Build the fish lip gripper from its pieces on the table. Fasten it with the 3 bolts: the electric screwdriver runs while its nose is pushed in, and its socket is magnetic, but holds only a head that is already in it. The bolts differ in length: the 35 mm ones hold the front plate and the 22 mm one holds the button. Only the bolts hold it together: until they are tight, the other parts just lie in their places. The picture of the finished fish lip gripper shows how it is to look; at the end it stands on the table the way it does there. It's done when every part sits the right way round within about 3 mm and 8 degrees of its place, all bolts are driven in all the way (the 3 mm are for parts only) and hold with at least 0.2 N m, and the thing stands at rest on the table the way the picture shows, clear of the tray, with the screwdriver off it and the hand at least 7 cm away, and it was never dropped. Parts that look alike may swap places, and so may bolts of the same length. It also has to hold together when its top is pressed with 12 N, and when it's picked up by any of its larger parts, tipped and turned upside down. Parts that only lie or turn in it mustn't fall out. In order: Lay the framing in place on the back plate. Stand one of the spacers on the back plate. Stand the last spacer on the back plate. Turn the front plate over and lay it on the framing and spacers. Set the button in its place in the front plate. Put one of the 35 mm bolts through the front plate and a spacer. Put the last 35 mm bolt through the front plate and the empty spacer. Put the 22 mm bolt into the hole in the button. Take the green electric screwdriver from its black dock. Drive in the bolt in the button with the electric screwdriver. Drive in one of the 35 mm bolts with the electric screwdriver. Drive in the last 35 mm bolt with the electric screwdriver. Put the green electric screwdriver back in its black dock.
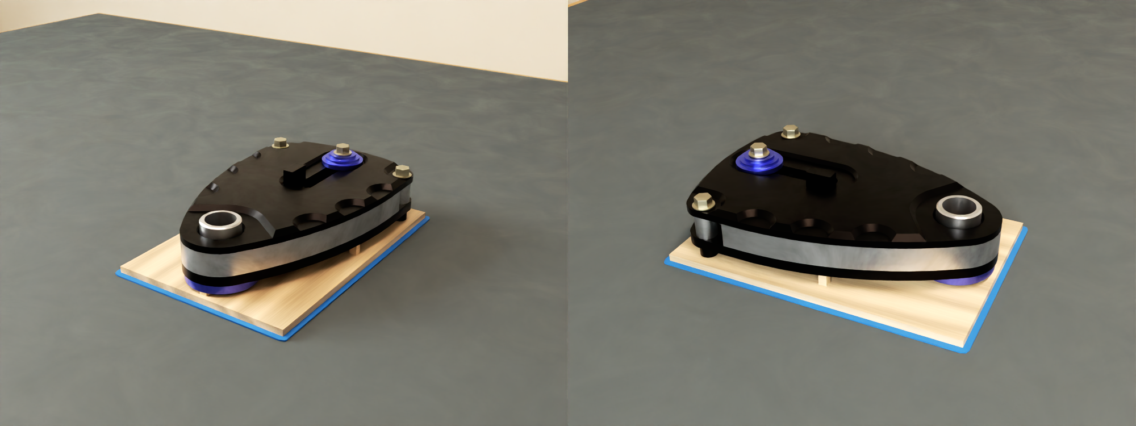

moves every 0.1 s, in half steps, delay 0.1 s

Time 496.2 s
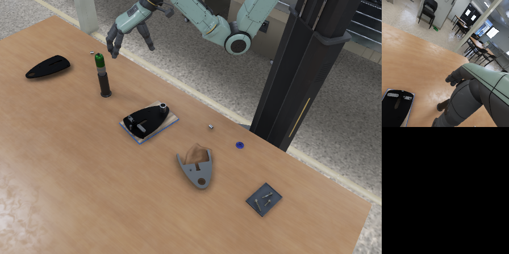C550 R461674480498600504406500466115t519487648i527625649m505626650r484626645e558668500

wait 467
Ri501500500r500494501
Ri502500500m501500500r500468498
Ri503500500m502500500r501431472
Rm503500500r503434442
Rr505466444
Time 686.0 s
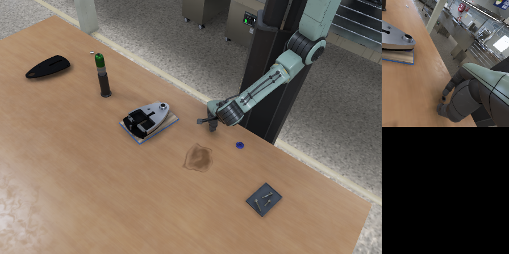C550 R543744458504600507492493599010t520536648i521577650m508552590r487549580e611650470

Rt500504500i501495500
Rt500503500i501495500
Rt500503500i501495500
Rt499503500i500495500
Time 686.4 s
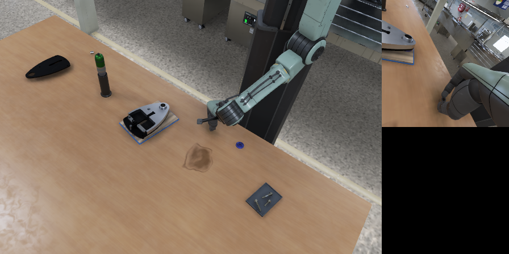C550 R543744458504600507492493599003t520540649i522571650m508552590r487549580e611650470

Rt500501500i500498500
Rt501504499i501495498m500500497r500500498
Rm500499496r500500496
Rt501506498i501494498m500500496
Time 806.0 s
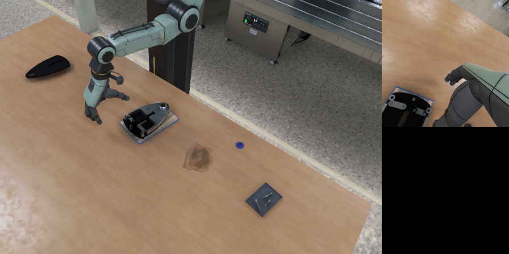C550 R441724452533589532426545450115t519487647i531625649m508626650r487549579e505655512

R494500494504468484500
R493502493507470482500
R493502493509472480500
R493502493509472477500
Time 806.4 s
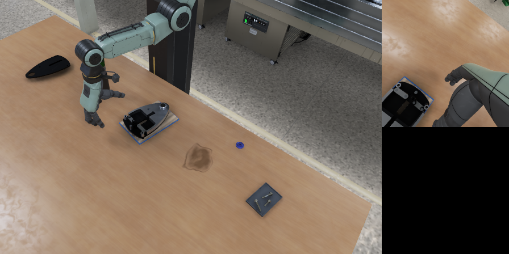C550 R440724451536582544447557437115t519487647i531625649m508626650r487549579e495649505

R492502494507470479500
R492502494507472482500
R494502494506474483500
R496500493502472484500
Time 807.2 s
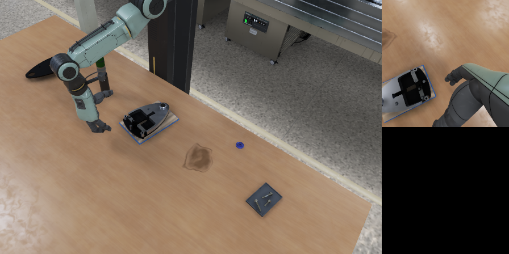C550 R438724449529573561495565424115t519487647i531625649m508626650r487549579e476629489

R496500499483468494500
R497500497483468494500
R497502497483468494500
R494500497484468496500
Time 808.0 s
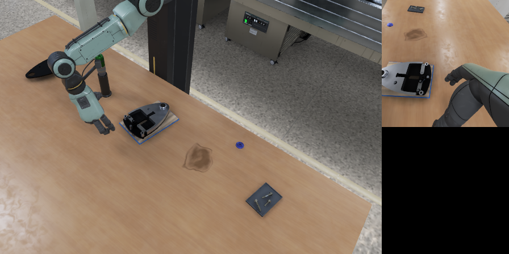C550 R436725446507588548540542418115t519487647i531625649m508626650r487549579e475629491

R497502500482470498500
R496502499480470497500
R494500500482470498500
R494500500480470500500
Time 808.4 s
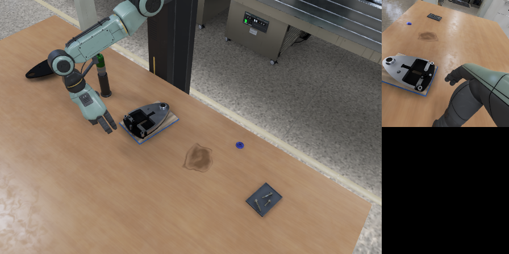C550 R435726445498594535559529425115t519487647i531625649m508626650r487549579e475630493

R496502501479470501500
R494504503477470503500
R497504503477470503500
R496504501480472503500
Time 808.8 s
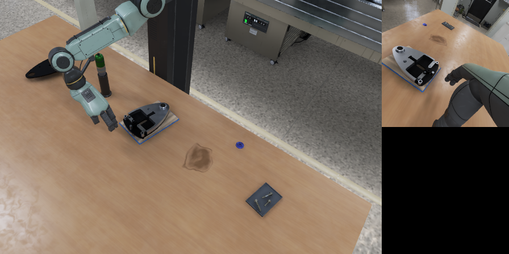C550 R434726444491598519573519435115t519487647i531625649m508626650r487549579e475632495

R496504501482474501500
R496502501484480501500
R497502500490488501500
R500502500496494501500
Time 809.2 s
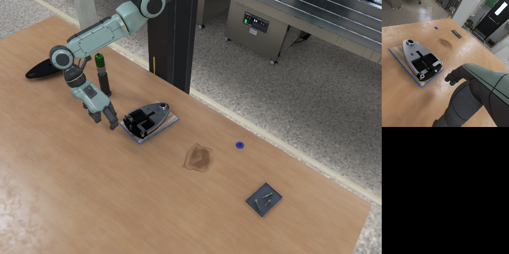C550 R433727444488599503584512447115t519487647i531625649m508626650r487549579e476634498

hold
hold
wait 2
R499500501 B500500497
R493500507500502500500 B500500487
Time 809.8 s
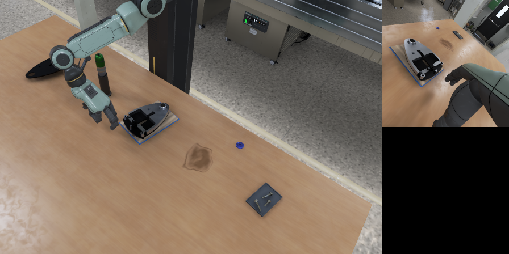C550 R433727444488599502584512448115t519487647i531625649m508626650r487549579e476634498

R479498518500506500500 B500500472
R466498531500508500500 B500500459
R463500536499510499500 B500500451
R473502532499510499500 B500500448
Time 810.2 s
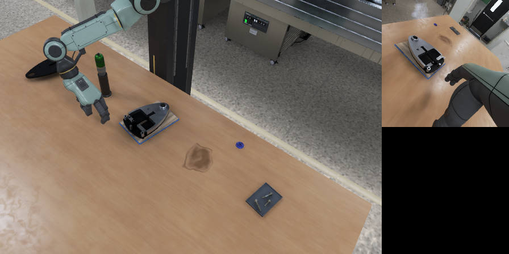C550 R418727457488599504576512436115t519487647i531625649m508626650r487549579e466632506

R484500521 B500500451
R499498504 B500500459
R511498486501496501500 B500500470
R522500468501492501500 B500500485
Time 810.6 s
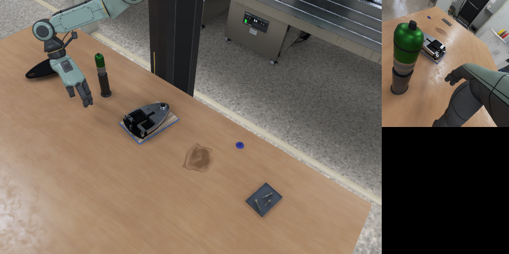C550 R404727475489599505564511424115t519487647i531625649m508626650r487549579e461632514

R527500459500490500500 B497500496
R526500461500490500500 B489500501
R519500473500494500500 B479500501
R509500489500496500500 B469500501
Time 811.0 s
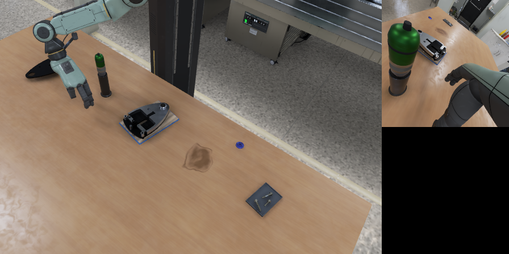C550 R407727471488599506568512428115t519487647i531625649m508626650r487549579e461634514

B461500501
B454500501
B448500500
B444500500
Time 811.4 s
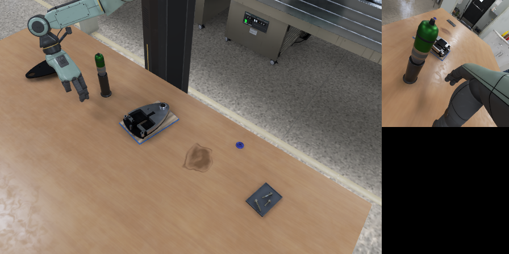C550 R396727485488599505569512429115t519487647i531625649m508626650r487549579e449634529

R500500503 B442500500
B441500500
B442500500
B445500501
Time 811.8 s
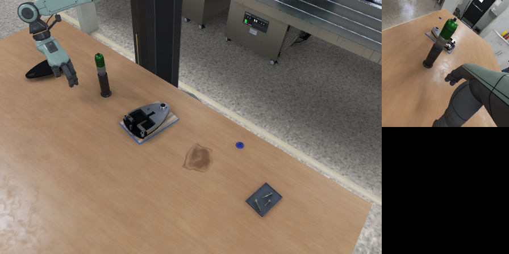C550 R380727505488599505569512429115t519487647i531625649m508626650r487549579e433634550

B450500501
B455500500
B463500500
B472500500
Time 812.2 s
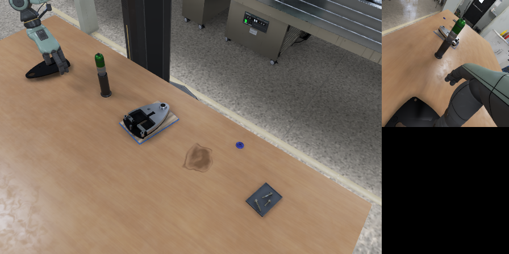C550 R367727522488599505569512429115t519487647i531625649m508626650r487549579e421634565

B481500500
B490500500
hold
hold
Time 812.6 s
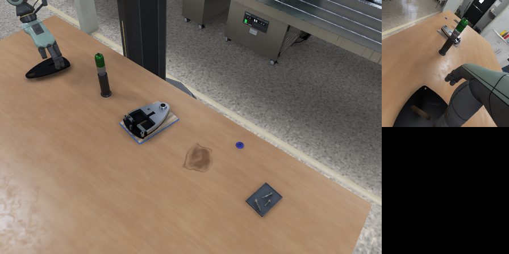C550 R362727528489599505570512429115t519487647i531625649m508626650r487549579e418634570

hold
hold
R499500501
hold
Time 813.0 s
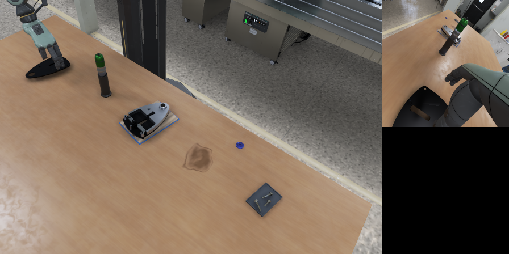C550 R363727527488599505569512429115t519487647i531625649m508626650r487549579e418634569

hold
hold
hold
hold
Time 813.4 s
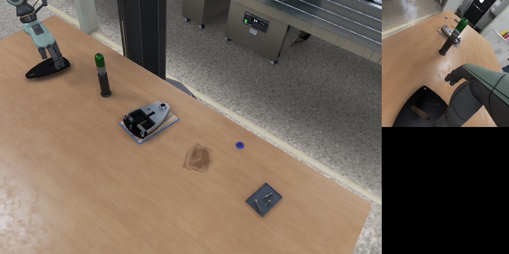C550 R363727527488599505569512429115t519487647i531625649m508626650r487549579e418634569

hold
R500498500e504510501
Re508522503
Re510530504
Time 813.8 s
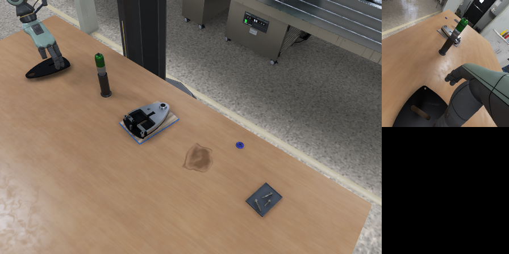C550 R362727527488599505569512429115t519487647i531625649m508626650r487549579e418636570

Re510534504
Re510538504
Re510542504
Re508546503
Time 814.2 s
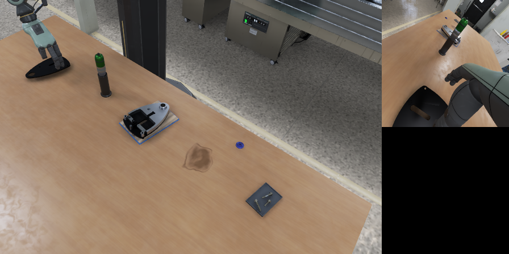C550 R363727527488599505570512429115t519487647i531625649m508626650r487549579e421645571

Re508548503
Re507546501
Re504544501
Re503544500
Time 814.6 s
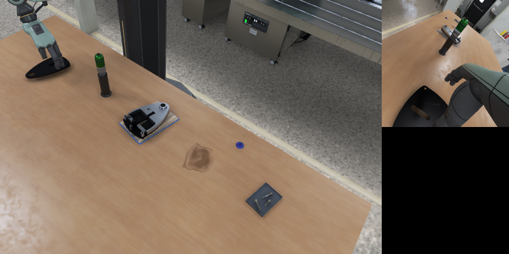C550 R363727527488599505569512429115t519487647i531625649m508626650r487549579e423656571

Re501542501
Re500538500
Re500536500
Re499532499
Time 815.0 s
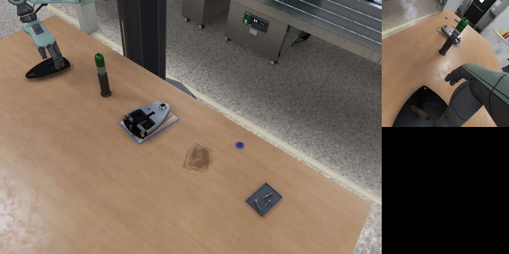C550 R363727527488599505569512429115t519487647i531625649m508626650r487549579e423665571

Re499526499
R500502500e499520499
hold
Re499510499
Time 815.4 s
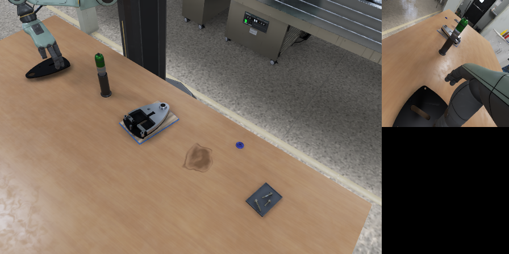C550 R363727527488599505570512429115t519487647i531625649m508626650r487549579e423669571

hold
hold
hold
hold
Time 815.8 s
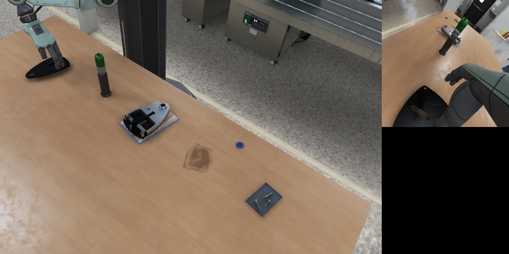C550 R363727527488599505570512429115t519487647i531625649m508626650r487549579e423670571

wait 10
R500502500t500508501i500494501m500496500
R500506500t500512501i500490501m500493500
R500512500t500513501i500489500m500490500
R500518500t500511500i500490500m500490500
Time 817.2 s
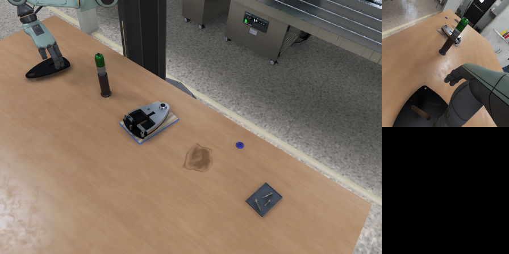C550 R363728527488599505570512429102t519497648i531617650m508620650r487549579e423670571

R501526501t500510500i500490500m500490500
R501532501500502500500t500507500i500490500m500490500
R500532500t500507500i500495500m500489500
R500528500i500495500m500495500
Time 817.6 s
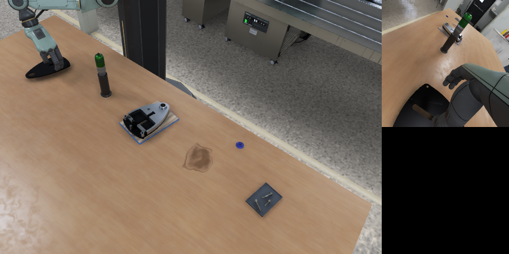C550 R363734527489599506569512429077t519509648i531603650m508606650r487549579e423670571

R500522500m500495500
R501514499t500505500i500496500m500498500
R501508499t501512500i500494500m500494500r500500497
R500504500t500499500i500499500m500499500r500500501
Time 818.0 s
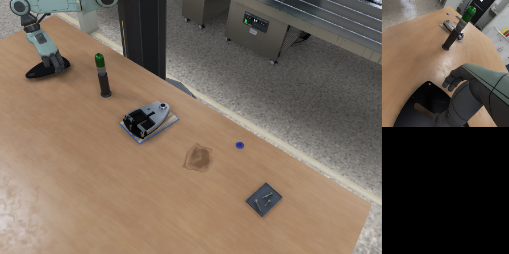C550 R363738527489599506569512429066t519515648i531599650m508600650r487549579e423670571

Ri500502500r500500501
hold
Rt500498500
hold
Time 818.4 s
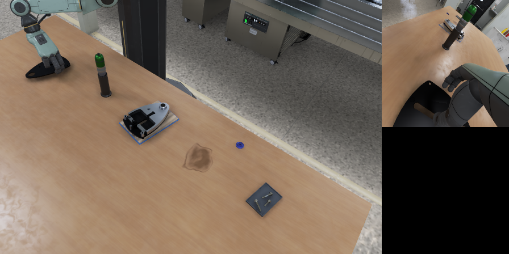C550 R363739527488599505569512429068t519513648i531600650m508599650r487549579e423670571

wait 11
R501502501
R501506501499500499500
R500510500
R499512499
R499516499
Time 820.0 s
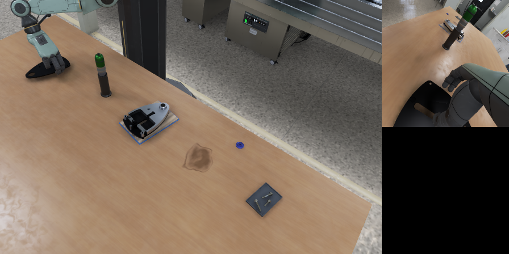C550 R363740527489599505569511428068t519513648i531600650m508600650r487549579e422670571

R501516499
R501512499
R500508500
R500504500t500501500i500499500
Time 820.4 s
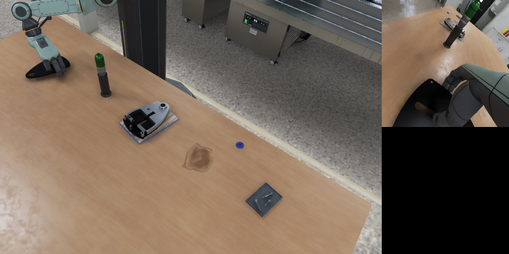C550 R363743527489599505569511428068t519513648i531600650m508600650r487549579e422669571

R499504501t500502500
R497502503501500501500t500508500i500496500m500497500r500500499
R497502506503500503500t501516499i499493500m500493499r500500496
R497502506503500503500t501523497i499489499m500489498
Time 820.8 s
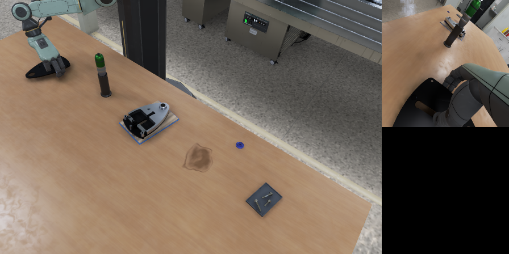C550 R362744527488599506569513429062t520516649i531597650m508598650r487549579e422670571

R499502504503500503500t501523496i499489499m500489498r500500496
R497502503504500504500t502523495i499487498m500489498r500500497
R496500501506500506500t501517496r500500497
R497500503506500506500t501521495i499485498m500486498r500501497
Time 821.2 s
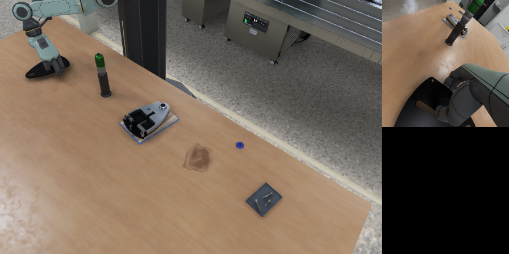C550 R361744528484598509568518429043t521529647i530591649m508591649r487549574e424671571

R497500503507500507500t500521495m500486497r500501497
R499498501510498510500t500520495i499485498m500491498r500501497
R500498500511498511500t500521494i499484497m500493498r500501497
R500498500511500511500m500494499
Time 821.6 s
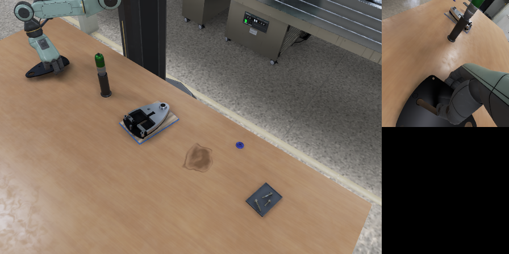C550 R360743529477596517567528431029t521534647i530586649m508579647r487550570e427673570

R501498499514500514500t499516496i500489499m500498501r500501498
R501498496518498519500t499510498i500493500m500501502r500501499
R503496494521498521500t500504499i500499500m500501500
R504494496522500523500t501495501i499502500r500499501
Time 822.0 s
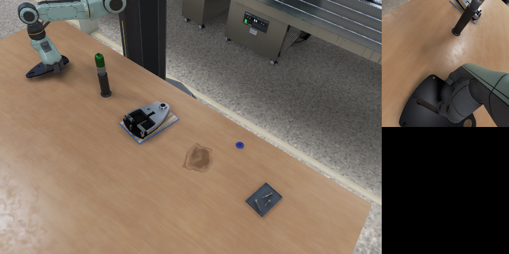C550 R360743530465589529562545436018t520542646i530581649m508578648r487551567e433676567

R501494499515500516500t501493501i500503499r500499501
Rt500494501i500503500m500500499
hold
Ri499500500
